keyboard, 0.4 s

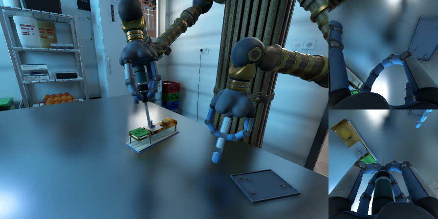R -68 121 522, 16 96 -21, -49 -11 -86, 24, tips 0 -21 178, 21 0 178, -1 23 178, -23 -1 178. L 211 262 474, -6 99 9, 88 10 -47, 0, tips 0 9 163, 135 0 166, 0 -10 163, -134 0 167. Base. Camera 345, 0 32 95, 100 -1 0

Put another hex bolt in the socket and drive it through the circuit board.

R> d22 f2 w1 k7 e10 l11 x15 L> a8 r41 s12 i11 q9 j6
